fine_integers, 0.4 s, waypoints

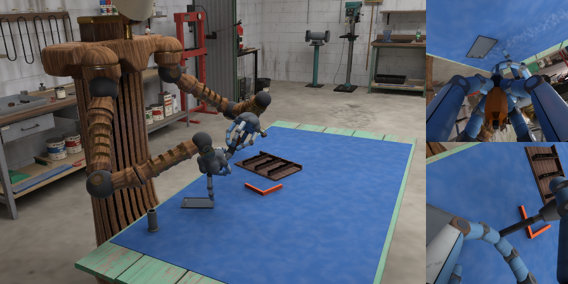R 526 -37 138, -11 63 -77, 99 17 0, 0, tips 0 -8 163, 119 0 175, 0 7 163, -118 0 176. L 548 81 239, -17 -75 -63, 96 2 -29, 24, tips 0 20 179, 21 0 178, 0 -24 179, -21 -1 178. Base. Camera 1338 -1448 866, -48 81 -33, 87 50 -3
52565,-3731,13770,-16363,-19454,-5964,0,0,-761,16298,11880,-13,17545,-14,697,16254,-11820,-10,17561,54770,8052,23918,16403,19258,-10643,2445,0,2041,17903,2135,-11,17812,-13,-2364,17909,-2129,-53,17840,0,0,0

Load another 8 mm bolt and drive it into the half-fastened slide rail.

52553,-3670,13706,-16365,-19460,-5957,0,0,-510,16076,11861,-25,17552,50,0,15658,-11860,-10,17565,54587,8041,24040,19853,13951,-8423,918,200,-830,16034,-720,116,16040,-89,1373,15388,767,-133,16041,3,5,2
